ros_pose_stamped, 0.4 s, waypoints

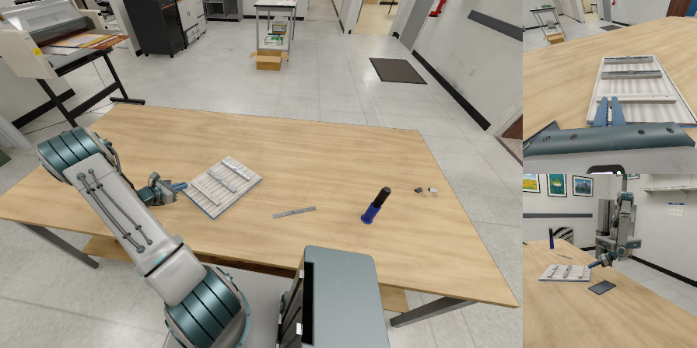R 375 -453 83, -39 -80 -46, -90 44 0, 6. Base. Head -80 47. Camera -62 71 786, 12 -67 -73, -98 -17 0
pose: {position: {x: 0.3745, y: -0.4526, z: 0.0829}, orientation: {x: 0.451, y: -0.724, z: 0.277, w: 0.442}}
gripper: {position: 0.0061}
base: {forward: 0.0000, left: 0.0000, turn_left: 0.000}
head: {pan: -1.395, tilt: 0.816}

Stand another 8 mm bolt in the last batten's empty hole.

pose: {position: {x: 0.3680, y: -0.4519, z: 0.0597}, orientation: {x: 0.411, y: -0.735, z: 0.264, w: 0.470}}
gripper: {position: 0.0000}
base: {forward: -0.0001, left: 0.0000, turn_left: 0.000}
head: {pan: -1.389, tilt: 0.816}
